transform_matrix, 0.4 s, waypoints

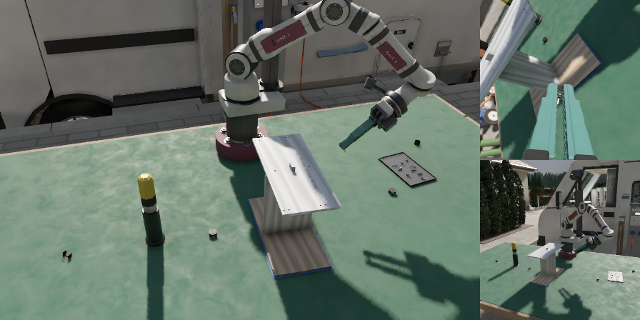R 308 185 170, 11 -83 -55, -54 41 -74, 6. Camera 1079 -308 745, -78 22 -58, 27 96 0
matrix: -0.837 -0.536 0.107 0.308 -0.372 0.414 -0.831 0.185 0.401 -0.736 -0.546 0.170; gripper: 0.006

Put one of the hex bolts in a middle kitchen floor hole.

matrix: -0.446 -0.848 0.287 0.349 -0.470 -0.051 -0.881 0.120 0.762 -0.528 -0.376 0.210; gripper: 0.000
